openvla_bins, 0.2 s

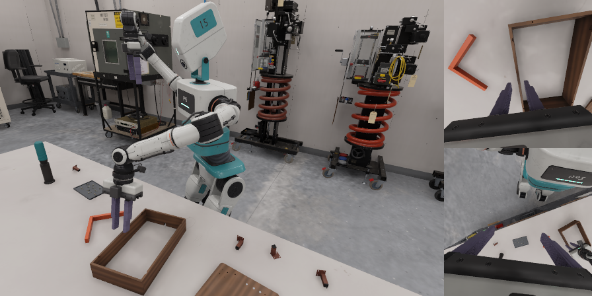R -418 -332 1164, -3 91 40, 51 36 -78, 128. L -356 277 847, -12 98 17, 95 16 -27, 35. Base. Camera 687, 4 -92 -40

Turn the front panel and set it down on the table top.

128 128 128 128 128 128 255 128 135 130 128 128 128 69 128 128 128
